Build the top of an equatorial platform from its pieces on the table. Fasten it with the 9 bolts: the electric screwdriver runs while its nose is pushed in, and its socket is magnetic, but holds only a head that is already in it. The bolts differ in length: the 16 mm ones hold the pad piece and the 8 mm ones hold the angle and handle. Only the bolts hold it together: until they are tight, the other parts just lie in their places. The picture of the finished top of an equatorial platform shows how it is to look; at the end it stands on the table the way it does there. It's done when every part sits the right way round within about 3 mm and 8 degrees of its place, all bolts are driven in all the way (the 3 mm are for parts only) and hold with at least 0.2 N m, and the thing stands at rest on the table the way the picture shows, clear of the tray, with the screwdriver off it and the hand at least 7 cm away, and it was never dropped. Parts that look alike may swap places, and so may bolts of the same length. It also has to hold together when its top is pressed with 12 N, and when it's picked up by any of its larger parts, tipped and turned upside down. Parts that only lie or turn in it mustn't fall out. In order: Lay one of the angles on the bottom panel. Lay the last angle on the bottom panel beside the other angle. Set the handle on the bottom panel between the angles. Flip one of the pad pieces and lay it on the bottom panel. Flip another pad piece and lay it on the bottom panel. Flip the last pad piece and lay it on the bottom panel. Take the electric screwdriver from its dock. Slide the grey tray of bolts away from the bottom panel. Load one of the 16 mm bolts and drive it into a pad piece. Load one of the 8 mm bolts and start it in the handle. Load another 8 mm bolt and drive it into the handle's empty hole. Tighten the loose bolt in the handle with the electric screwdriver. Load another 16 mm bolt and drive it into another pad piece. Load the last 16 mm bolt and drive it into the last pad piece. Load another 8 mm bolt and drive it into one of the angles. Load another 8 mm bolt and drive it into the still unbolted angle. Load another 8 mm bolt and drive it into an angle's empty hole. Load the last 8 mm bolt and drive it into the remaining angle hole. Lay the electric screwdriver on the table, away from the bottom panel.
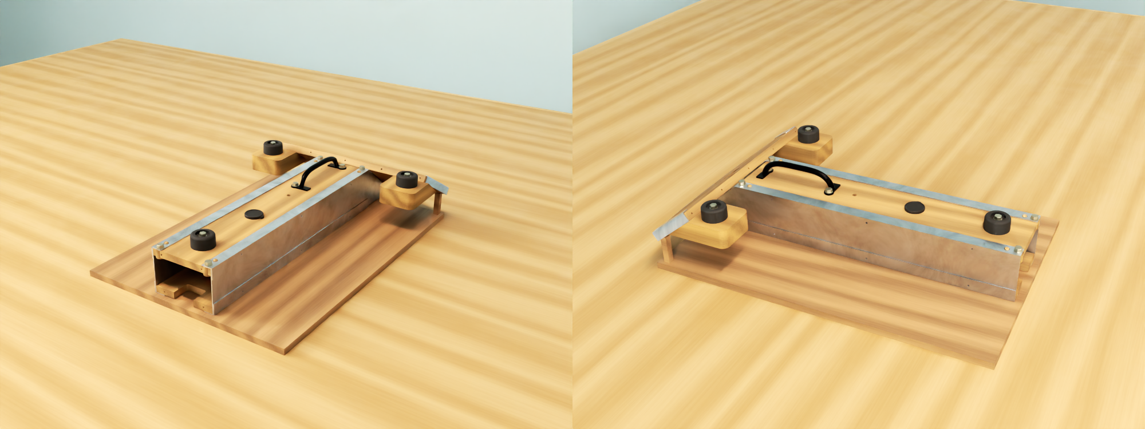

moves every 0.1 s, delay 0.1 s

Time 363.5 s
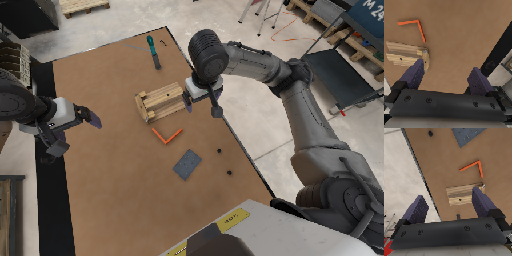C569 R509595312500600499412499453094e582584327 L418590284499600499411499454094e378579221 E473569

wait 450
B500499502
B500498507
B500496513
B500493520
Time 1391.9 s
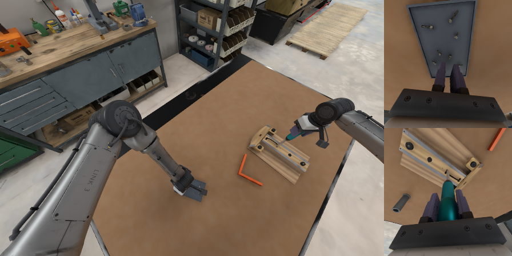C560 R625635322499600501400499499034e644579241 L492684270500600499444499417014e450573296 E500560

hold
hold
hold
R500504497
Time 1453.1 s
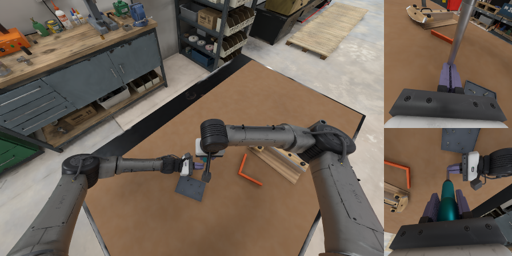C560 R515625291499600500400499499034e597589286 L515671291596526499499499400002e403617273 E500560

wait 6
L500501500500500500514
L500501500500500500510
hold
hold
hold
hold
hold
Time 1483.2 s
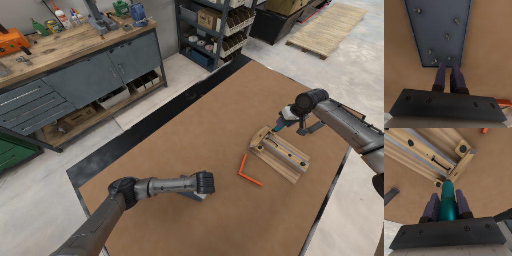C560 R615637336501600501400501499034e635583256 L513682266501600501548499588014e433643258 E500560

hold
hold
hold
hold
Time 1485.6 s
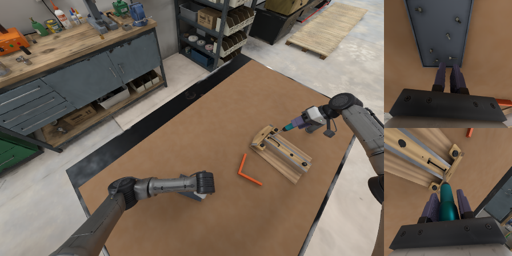C560 R632638335458591503409458499037e635587254 L513682266501600501548499588014e433643258 E500560

R496491501500500499500
hold
hold
hold
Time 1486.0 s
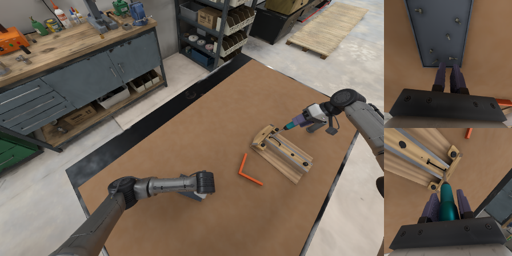C560 R630637338460592501408460497037e637586257 L513683267501600501546499589014e433646258 E500560

hold
R500498502
hold
hold
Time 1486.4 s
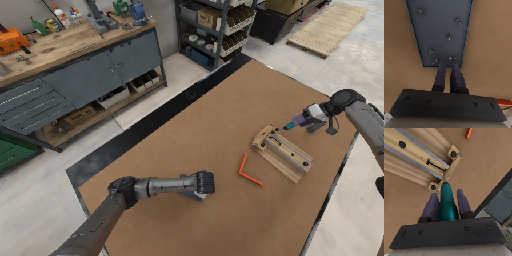C560 R630637338460592501408460497037e637586257 L513684267501600501546499589014e433646258 E500560

hold
hold
hold
hold
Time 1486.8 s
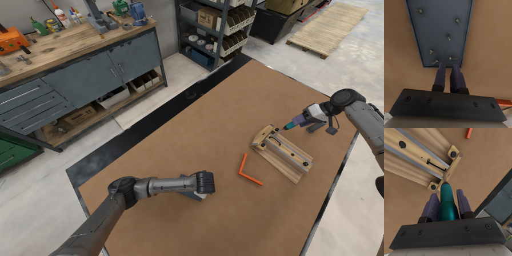C560 R630637338460592501408460497037e637586257 L513684267501600501546499589014e433646258 E500560

hold
hold
hold
hold
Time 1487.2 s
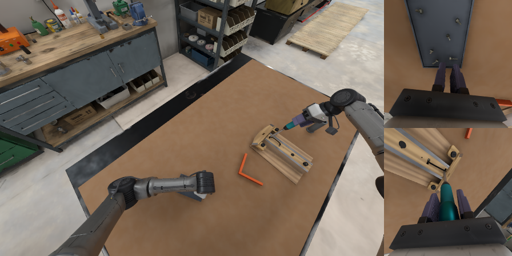C560 R630637338460592501408460497037e637586257 L513684267501600501546499589014e433646258 E500560

hold
hold
hold
hold
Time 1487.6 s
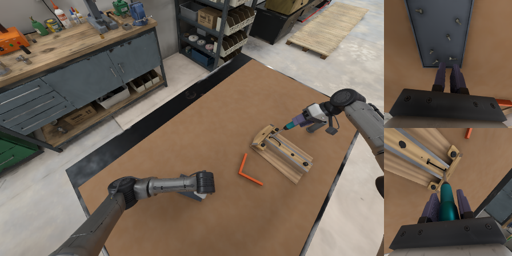C560 R630637338460592501408460497037e637586257 L513684267501600501546499589014e433646258 E500560

hold
hold
hold
hold
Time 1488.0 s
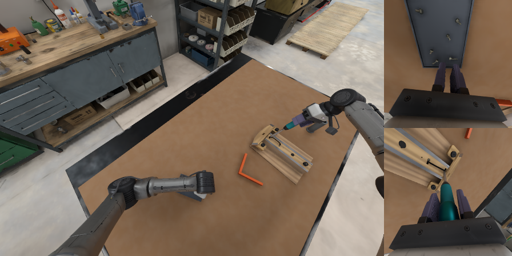C560 R630637338460592501408460497037e637586257 L513684267501600501546499589014e433646258 E500560

hold
hold
hold
hold
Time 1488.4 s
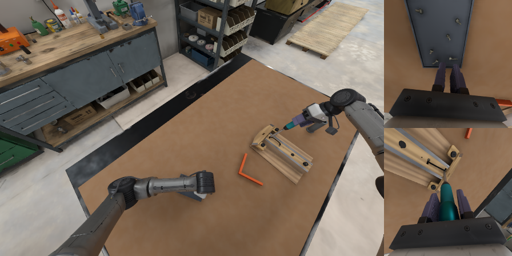C560 R630637338460592501408460497037e637586257 L513684267501600501546499589014e433646258 E500560

hold
hold
hold
hold
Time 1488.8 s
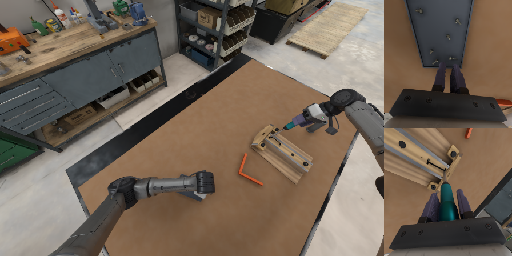C560 R630637338460592501408460497037e637586257 L513684267501600501546499589014e433646258 E500560

hold
hold
hold
hold
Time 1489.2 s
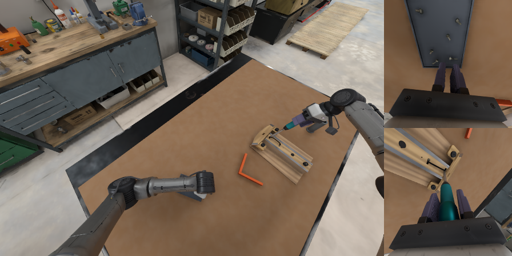C560 R630637338460592501408460497037e637586257 L513684267501600501546499589014e433646258 E500560

hold
R499498500501500500500
R498496498501500498500
R498493494501501494500
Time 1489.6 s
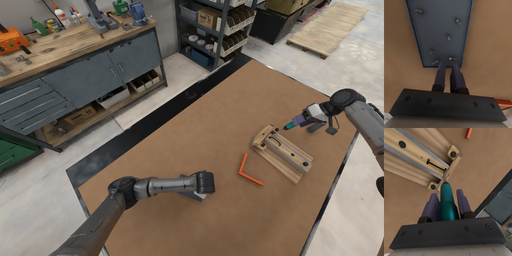C560 R630636338461592501408461497037e637586257 L513684267501600501546499589014e433646258 E500560

R497491488500500490500
R495491483500500487500
R494491481500500484500
R493493481500500484500
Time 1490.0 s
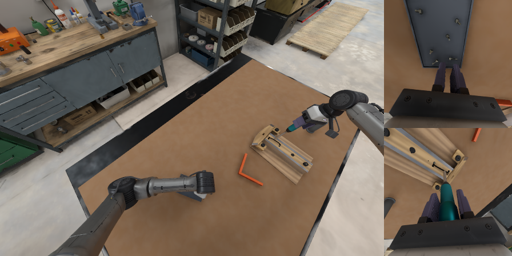C560 R628633332477597502403477497037e641583250 L513684267501600501546499589014e433646258 E500560

R492496482500500486500
R494499485499500489500
R497500490499500493500
R498500495500500496500
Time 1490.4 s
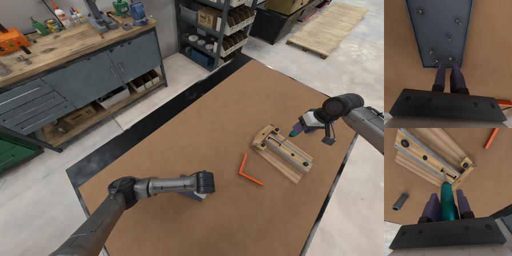C560 R625632325497600502400497497036e645580244 L513684267501600501546499589014e433646258 E500560

hold
hold
hold
hold
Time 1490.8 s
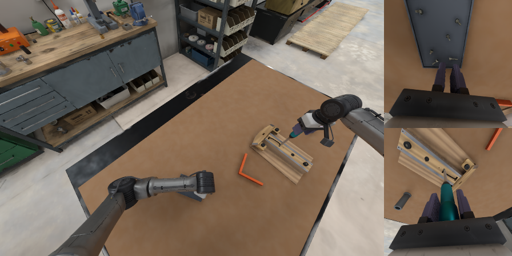C560 R624632324499600502400499497036e645580243 L513684267501600501546499589014e433646258 E500560

hold
hold
hold
hold
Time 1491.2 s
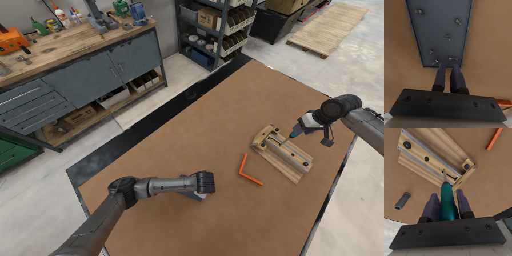C560 R624632324499600502400499497036e645580243 L513684267501600501546499589014e433646258 E500560

hold
hold
hold
hold
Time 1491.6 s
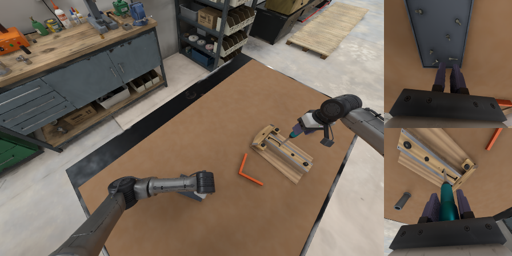C560 R624632324499600502400499497036e645580243 L513684267501600501546499589014e433646258 E500560

hold
hold
hold
hold
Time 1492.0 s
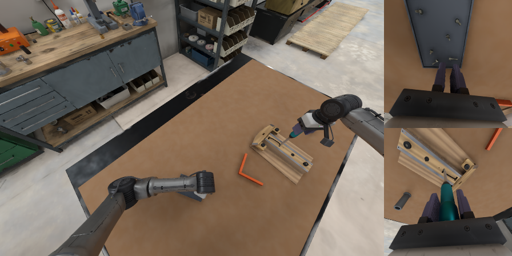C560 R624632324499600502400499497036e645580243 L513684267501600501546499589014e433646258 E500560

hold
hold
hold
hold
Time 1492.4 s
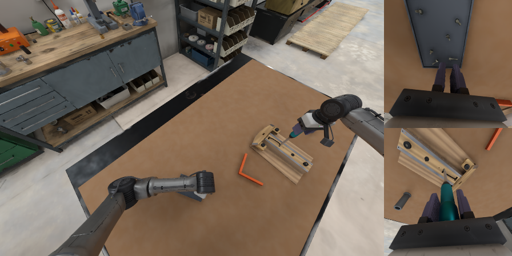C560 R624632324499600502400499497036e645580243 L513684267501600501546499589014e433646258 E500560

hold
hold
hold
hold
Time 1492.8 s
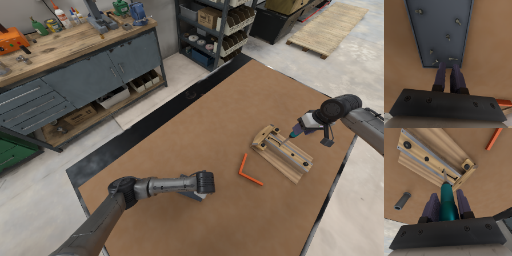C560 R624632324499600502400499497036e645580243 L513684267501600501546499589014e433646258 E500560

hold
hold
hold
hold
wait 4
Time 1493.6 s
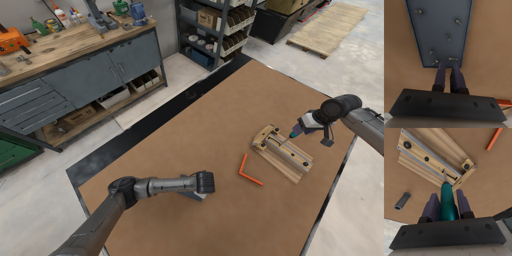C560 R624632324499600502400499497036e645580243 L513684267501600501546499589014e433646258 E500560

hold
hold
hold
hold
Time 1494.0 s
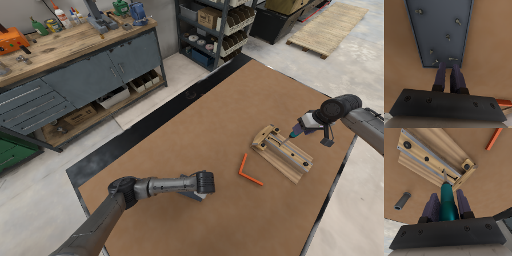C560 R624632324499600502400499497036e645580243 L513684267501600501546499589014e433646258 E500560

hold
hold
hold
hold
